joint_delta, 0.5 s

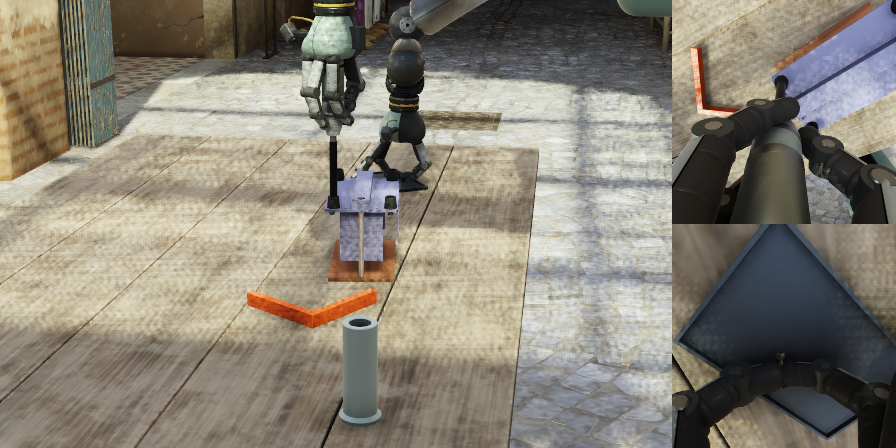R joints 52 58 -82 68 -57 -10 106, 494 -485 5, 4 -2 -100, 98 -17 4, 0, tips 0 -8 128, 23 90 139, 0 4 130, -23 97 134. L joints 106 21 -116 102 -67 10 -131, 510 93 253, 0 1 -100, -50 -87 -1, 24, tips 0 17 144, 23 1 145, 0 -25 147, -23 4 144. Torso joints 834. Camera 193 1647 568, 19 -94 -29, -98 -20 -1

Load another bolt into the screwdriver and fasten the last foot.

R502497500494496503499500t500502499i500504496m500496497r500498502 L496500497500502495499485t500482492i500500500m500525491r500500500
